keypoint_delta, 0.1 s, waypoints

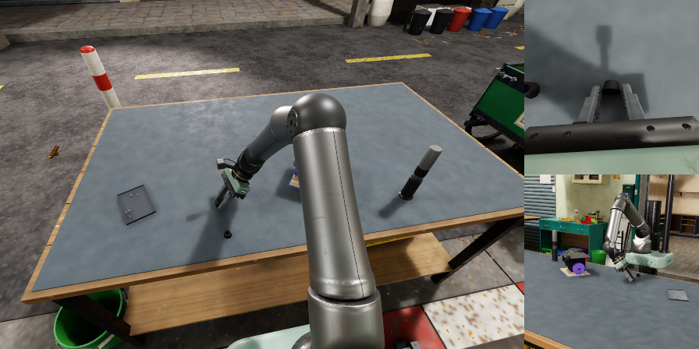R -144 677 530, -57 78 -27, -43 0 90, 29. Base. Camera 694, 0 71 70, 100 0 0

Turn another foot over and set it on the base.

R500499500500500500500500500 B500500500
